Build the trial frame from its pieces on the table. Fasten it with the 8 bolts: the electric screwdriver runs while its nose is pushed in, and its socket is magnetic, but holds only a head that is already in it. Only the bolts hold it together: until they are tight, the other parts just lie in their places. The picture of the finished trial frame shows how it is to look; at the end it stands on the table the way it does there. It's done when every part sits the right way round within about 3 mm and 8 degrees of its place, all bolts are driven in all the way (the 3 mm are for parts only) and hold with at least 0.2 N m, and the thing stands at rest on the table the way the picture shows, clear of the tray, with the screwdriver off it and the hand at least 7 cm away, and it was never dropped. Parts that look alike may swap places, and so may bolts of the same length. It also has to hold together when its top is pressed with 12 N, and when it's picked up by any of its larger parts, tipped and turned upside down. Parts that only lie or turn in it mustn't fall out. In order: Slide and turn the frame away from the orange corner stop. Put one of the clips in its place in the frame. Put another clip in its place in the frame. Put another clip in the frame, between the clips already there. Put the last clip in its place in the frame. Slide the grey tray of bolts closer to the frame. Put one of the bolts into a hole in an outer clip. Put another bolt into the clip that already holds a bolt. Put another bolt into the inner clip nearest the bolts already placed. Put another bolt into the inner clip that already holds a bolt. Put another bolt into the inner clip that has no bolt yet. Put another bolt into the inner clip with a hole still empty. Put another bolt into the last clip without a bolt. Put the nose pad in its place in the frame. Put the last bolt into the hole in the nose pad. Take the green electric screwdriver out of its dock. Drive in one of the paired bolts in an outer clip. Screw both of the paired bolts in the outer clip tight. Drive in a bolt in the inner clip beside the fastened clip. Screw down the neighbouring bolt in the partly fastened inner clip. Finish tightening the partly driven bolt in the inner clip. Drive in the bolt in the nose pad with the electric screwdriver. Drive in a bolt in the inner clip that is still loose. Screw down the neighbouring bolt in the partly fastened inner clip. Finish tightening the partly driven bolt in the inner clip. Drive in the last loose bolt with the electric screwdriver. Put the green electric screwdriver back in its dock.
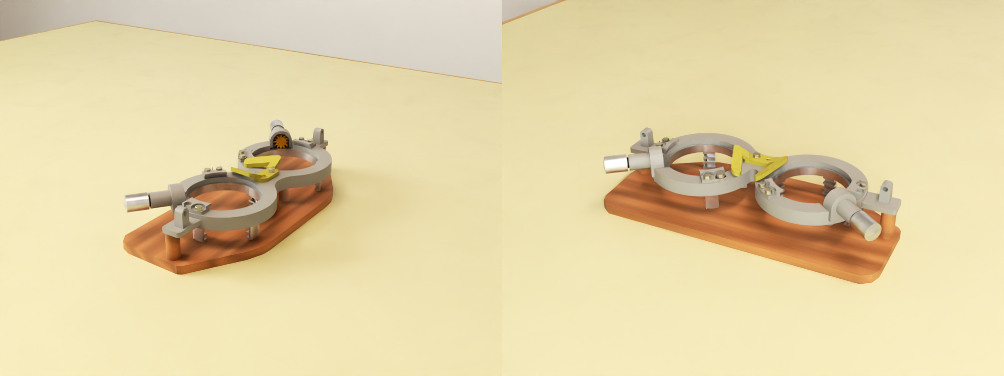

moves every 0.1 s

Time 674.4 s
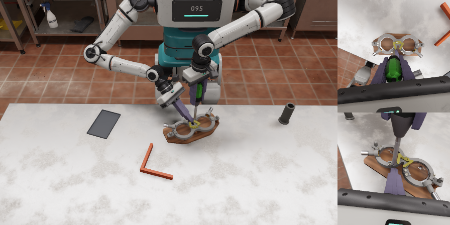C548 R530743453560564452438500422000e421698516 L533708452500600501418501443033e600620479

hold
L500500499
L500501499
hold
L500501499
L500502499
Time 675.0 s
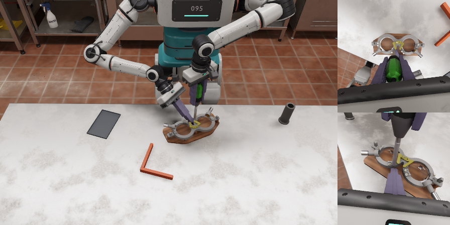C548 R530743453560564452438500422000e421698516 L533709452500600501418501443033e600620478

hold
L500503499
L500504499
hold
L500504499
